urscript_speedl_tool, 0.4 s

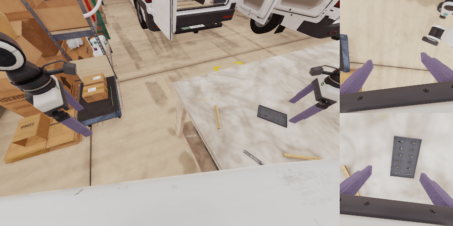R 601 445 324, -1 100 0, 52 1 86, 128. L -333 371 225, 0 100 0, 59 0 -81, 128. Base. Camera 554, 0 82 57, 100 0 0

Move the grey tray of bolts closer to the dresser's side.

speedl(in_tool([-0.047, 0.026, 0.003, 0.00, 0.00, 0.00]), a=5) # right
rq_move(0) # right
speedl(in_tool([0.000, 0.000, 0.000, 0.00, 0.00, 0.00]), a=5) # left
rq_move(0) # left
set_base([0.000, 0.000, 0.000])
